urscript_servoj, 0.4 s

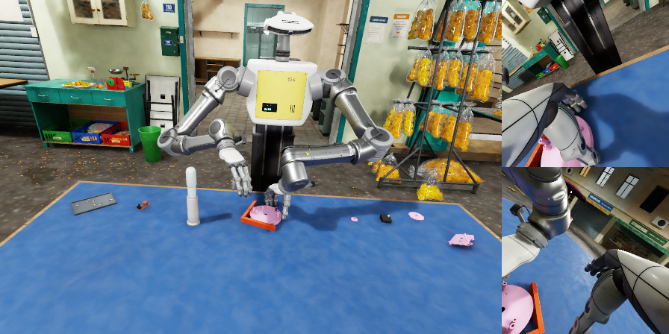R joints 19 43 -39 134 12 -66 42, 563 -147 152, 31 15 -94, 86 39 34, 104, tips 9 -10 133, 25 112 135, 6 113 135, -11 113 131. L joints 60 28 -72 96 102 -81 -84, 473 2 15, 0 0 -100, 92 40 0, 84, tips 11 -1 134, 25 -100 135, 6 -102 135, -11 -102 131. Torso joints 714. Base. Camera 1386 -119 628, -90 0 -43, -2 100 5
servoj([0.3312, 0.7503, -0.6842, 2.3354, 0.2066, -1.1519, 0.7403]) # right
rq_move(0) # right
set_thumb([0.009, -0.010, 0.133]) # right
set_index([0.025, 0.112, 0.135]) # right
set_middle([0.006, 0.113, 0.135]) # right
set_ring([-0.011, 0.113, 0.131]) # right
servoj([1.0533, 0.4930, -1.2560, 1.6756, 1.7853, -1.4077, -1.4586]) # left
rq_move(49) # left
set_thumb([0.011, -0.001, 0.134]) # left
set_index([0.025, -0.100, 0.135]) # left
set_middle([0.006, -0.102, 0.135]) # left
set_ring([-0.011, -0.102, 0.131]) # left
set_torso([0.714])
set_base([0.000, 0.000, 0.0000])

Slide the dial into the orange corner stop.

set_middle([0.007, 0.113, 0.135]) # right
servoj([1.0565, 0.4871, -1.2590, 1.6711, 1.7777, -1.4062, -1.4534]) # left
rq_move(59) # left
set_thumb([0.011, -0.003, 0.134]) # left
set_index([0.025, -0.099, 0.135]) # left
set_middle([0.006, -0.100, 0.135]) # left
set_ring([-0.011, -0.101, 0.130]) # left
set_base([0.000, 0.000, 0.0002])
